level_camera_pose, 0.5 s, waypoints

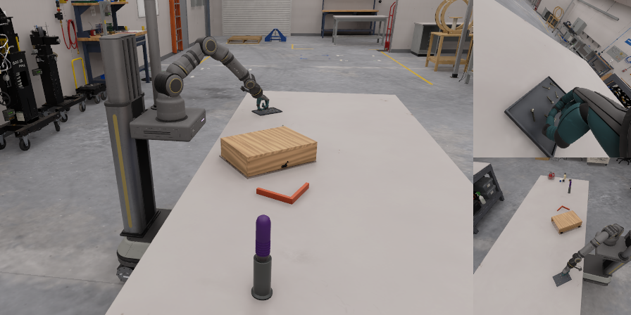R 139 593 2027, -4 100 8, 86 0 52, 0, tips 15 34 90, 16 45 92, 6 38 54. Base. Camera 607, 0 40 92, 100 1 0
R535648757496600508586500552000t500500500i500500500m500500500 B500500500

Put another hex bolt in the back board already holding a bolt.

R535646756496600507586500552000t501503499i501497498
